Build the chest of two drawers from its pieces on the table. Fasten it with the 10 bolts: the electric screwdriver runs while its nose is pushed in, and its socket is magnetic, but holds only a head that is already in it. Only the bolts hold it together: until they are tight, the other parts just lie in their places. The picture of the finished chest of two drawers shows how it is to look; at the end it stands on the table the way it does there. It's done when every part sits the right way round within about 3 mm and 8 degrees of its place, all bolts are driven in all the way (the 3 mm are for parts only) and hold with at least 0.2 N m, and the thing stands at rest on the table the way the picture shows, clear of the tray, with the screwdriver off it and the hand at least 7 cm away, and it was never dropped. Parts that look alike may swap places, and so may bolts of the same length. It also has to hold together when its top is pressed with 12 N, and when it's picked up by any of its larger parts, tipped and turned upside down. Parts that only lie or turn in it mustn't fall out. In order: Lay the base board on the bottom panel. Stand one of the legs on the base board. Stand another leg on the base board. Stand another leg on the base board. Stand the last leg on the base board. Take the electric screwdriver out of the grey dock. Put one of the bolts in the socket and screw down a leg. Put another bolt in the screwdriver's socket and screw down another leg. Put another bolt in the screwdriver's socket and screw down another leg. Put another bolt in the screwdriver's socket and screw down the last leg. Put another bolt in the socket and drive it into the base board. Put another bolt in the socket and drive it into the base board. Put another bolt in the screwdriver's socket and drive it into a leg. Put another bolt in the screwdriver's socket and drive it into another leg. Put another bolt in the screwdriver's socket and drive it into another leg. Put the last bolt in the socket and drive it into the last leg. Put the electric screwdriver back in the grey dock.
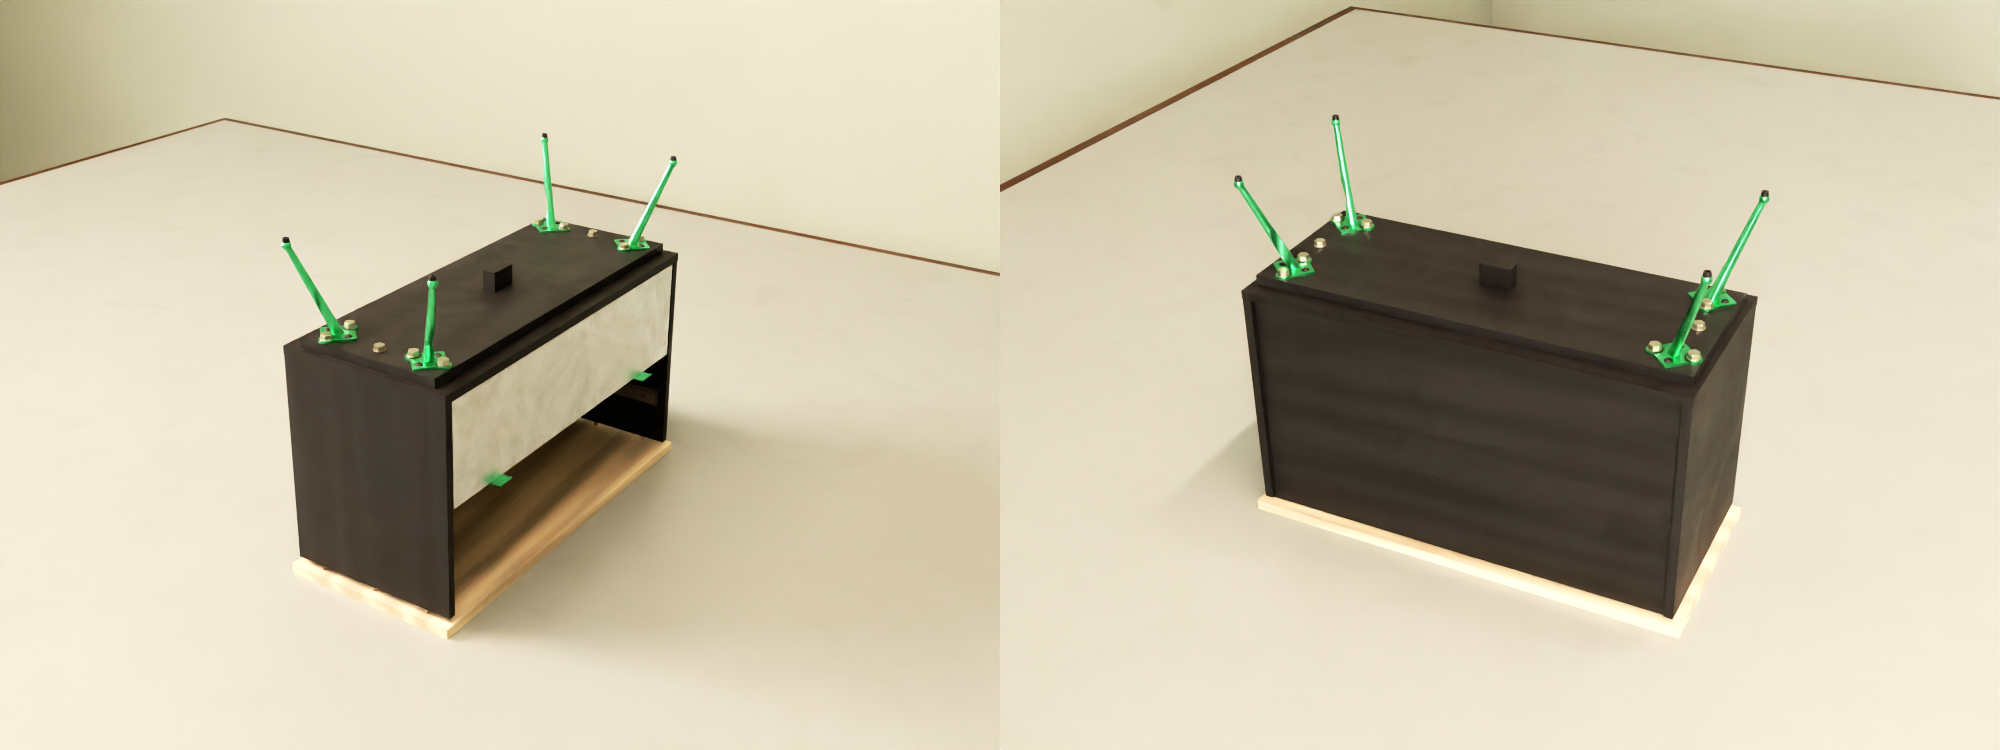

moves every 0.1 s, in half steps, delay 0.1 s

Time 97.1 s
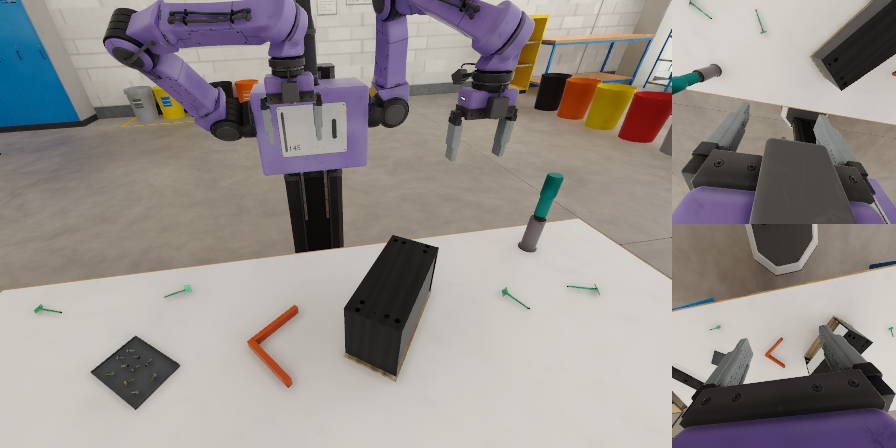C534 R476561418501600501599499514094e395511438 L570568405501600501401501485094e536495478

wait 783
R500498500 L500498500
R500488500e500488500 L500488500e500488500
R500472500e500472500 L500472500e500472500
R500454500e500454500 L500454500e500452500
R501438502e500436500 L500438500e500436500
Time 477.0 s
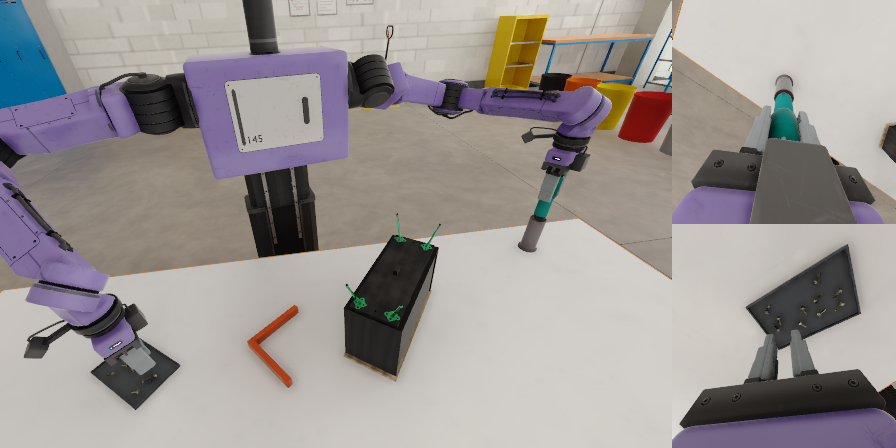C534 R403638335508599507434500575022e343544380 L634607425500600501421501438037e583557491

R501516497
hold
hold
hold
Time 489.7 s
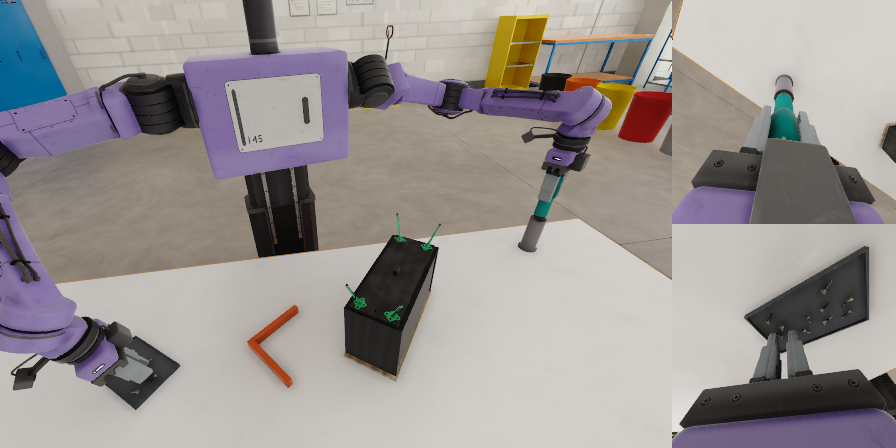C534 R402642333524594523433499574014e345546377 L634607425500600501421501438037e583557491

R497518497509498488500
R497516499504500494503
hold
R498506501500500500495
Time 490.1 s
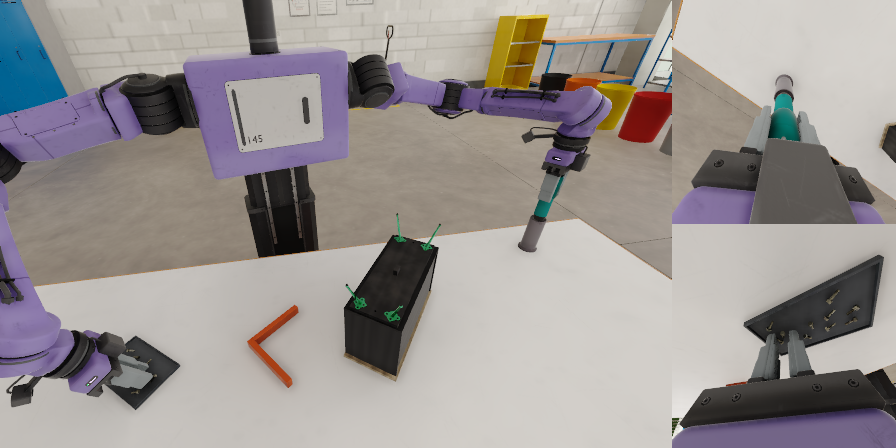C534 R402645333530591528432500574017e346547375 L634607425500600501421501438037e583557491

R499502498
hold
R500500500500500500483
hold
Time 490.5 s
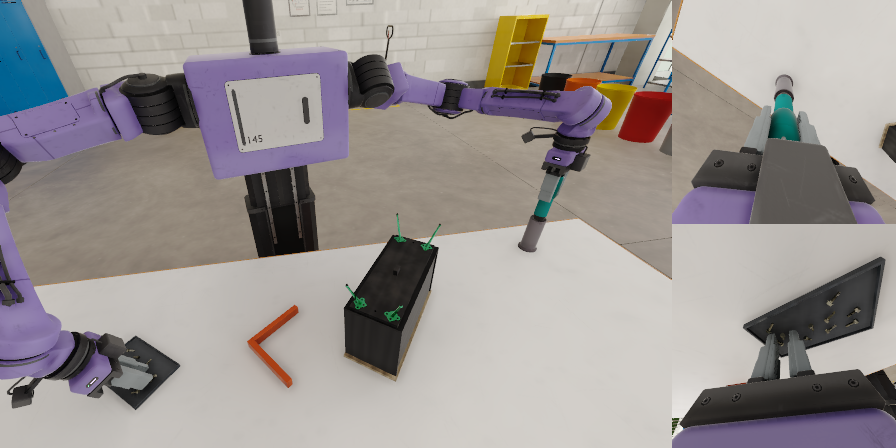C534 R402646332530591528432500574016e347547374 L634607425500600501421501438037e583557491

hold
hold
hold
hold
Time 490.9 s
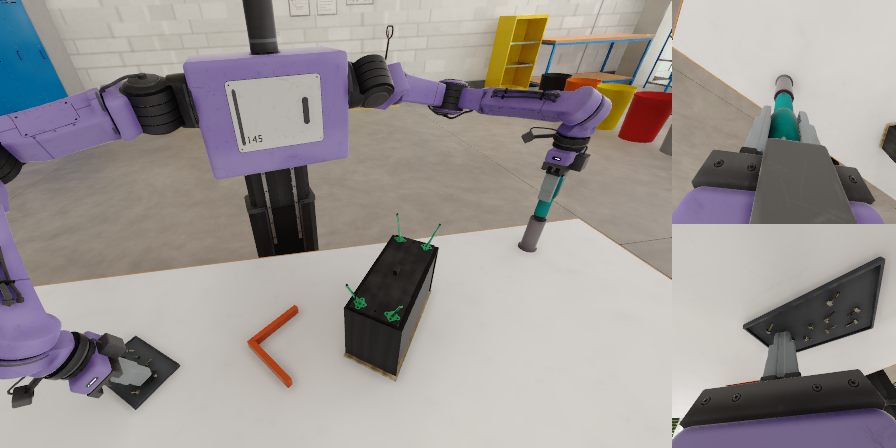C534 R402646333530591528432500574000e347547375 L634607425500600501421501438037e583557491

hold
hold
hold
hold
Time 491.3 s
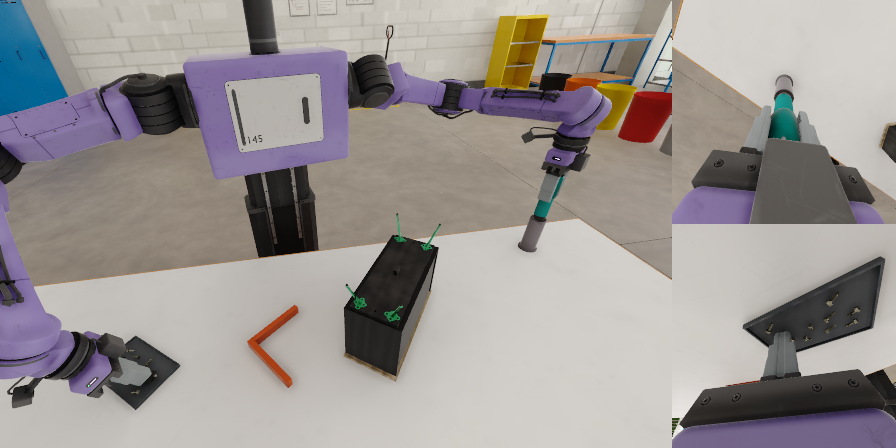C534 R402646333530591528432500574000e347547375 L634607425500600501421501438037e583557491

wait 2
R500500500500500500514
R500500500500500500512
R500500500500500500505
R500492500497500503500
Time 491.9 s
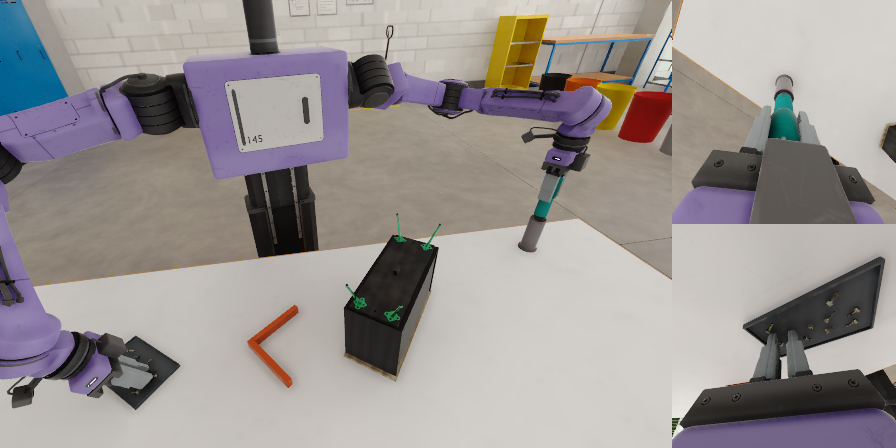C534 R402646333530591528432500574014e347547375 L634607425500600501421501438037e583557491

R503480501492500507505
R504474505485500516500
R506476506477500525503
R509480507473500531500
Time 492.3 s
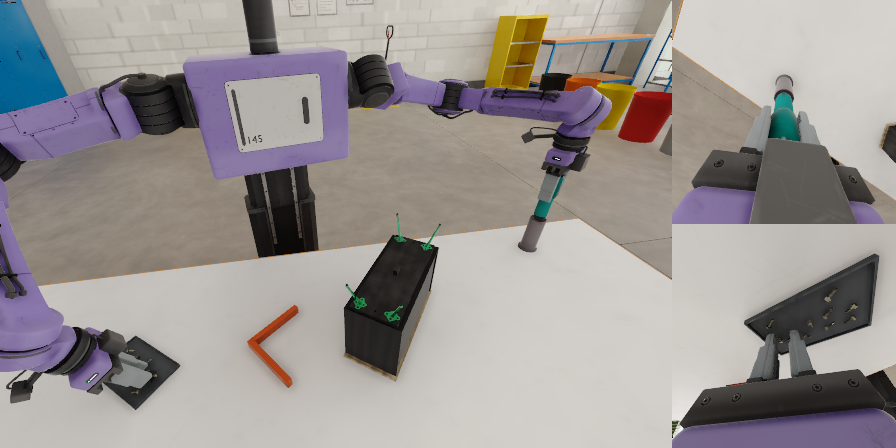C534 R402644333527593525432500574019e346546376 L634607425501600501421501438037e583557491

R508484505473500531500
R508488504477500523500
hold
hold
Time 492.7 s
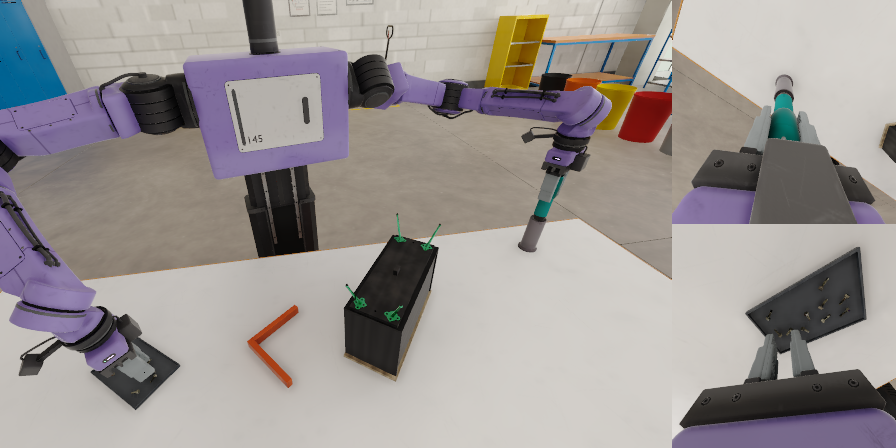C534 R403641334512599512432499574022e344545378 L634607425500600501421501438037e583557491

hold
hold
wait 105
R499498503500496500500
R495496508500484500500
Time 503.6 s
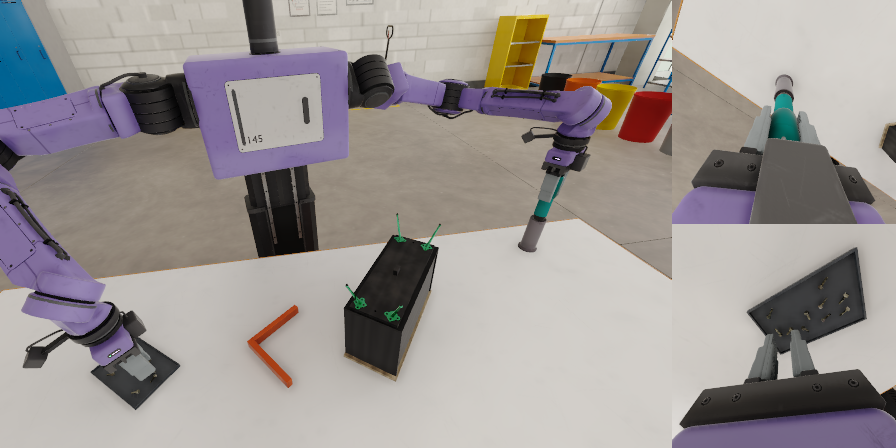C534 R403640334509599509432500573022e344544378 L634607425500600501421501438037e583557491

R491490516500468500500
R487486524500450500500
R487482528500438500500
R484480531500430500500
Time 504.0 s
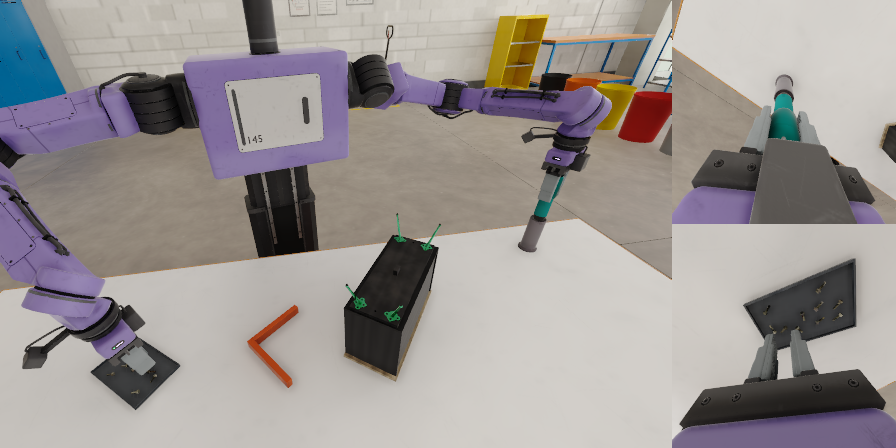C534 R402639336508599510420500561022e343544380 L634607425501600501421501438037e583557491

R484480533500426500500
R484484533501428502500
R487496530501438502500
R491516522501456502500
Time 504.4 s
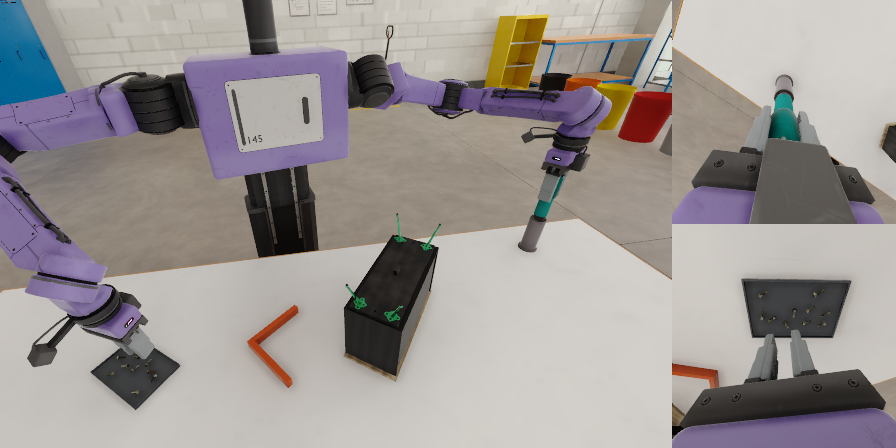C534 R399636341503599512403500526022e341543383 L634607425501600501421501438037e583557491

R495530515500474500500
R499528509
hold
hold
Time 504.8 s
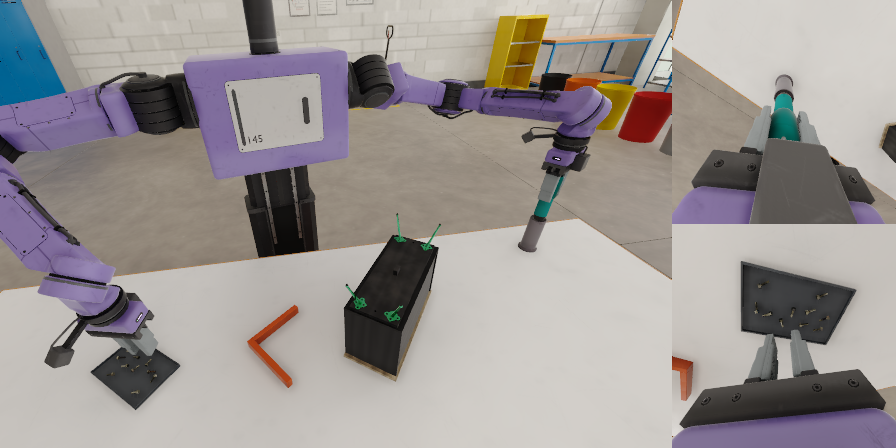C534 R399640344501599512401500511022e341544383 L634607425500600501421501438037e583557491

hold
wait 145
R499500498501510502500
R501500496499524503500
R502498493498544505500
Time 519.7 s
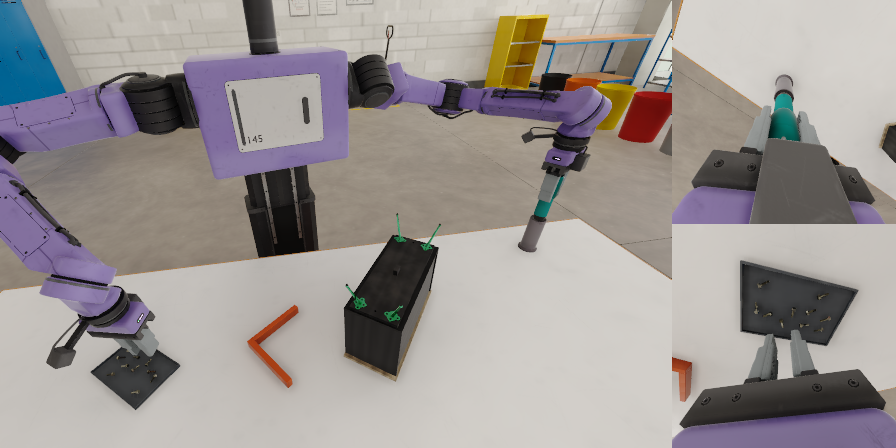C534 R399640344501599512401500511022e341544383 L634607425500600501421501438037e583557491

R503496490496560506500
R504496488496572508500
R504496488495578508500
R505496485495580508500
